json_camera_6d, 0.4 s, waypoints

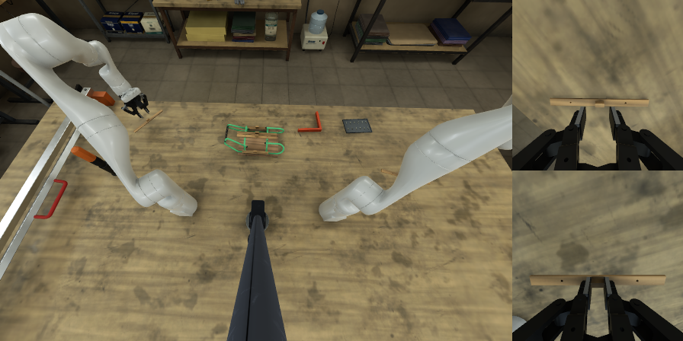R 667 16 738, 1 40 91, 95 28 -13, 17. L -622 -321 934, 0 41 91, -60 73 -32, 34. Camera 803, 0 -41 -91
{"right": {"position": [0.667, 0.016, 0.738], "rotation": [0.308, -0.871, 0.383, 0.951, 0.280, -0.129], "gripper": 0.017}, "left": {"position": [-0.622, -0.321, 0.934], "rotation": [0.798, 0.550, -0.246, -0.603, 0.730, -0.322], "gripper": 0.034}}

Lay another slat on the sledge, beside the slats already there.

{"right": {"position": [0.586, -0.064, 0.738], "rotation": [-0.114, -0.908, 0.404, 0.993, -0.104, 0.047], "gripper": 0.013}, "left": {"position": [-0.622, -0.321, 0.934], "rotation": [0.798, 0.550, -0.247, -0.603, 0.729, -0.323], "gripper": 0.034}}
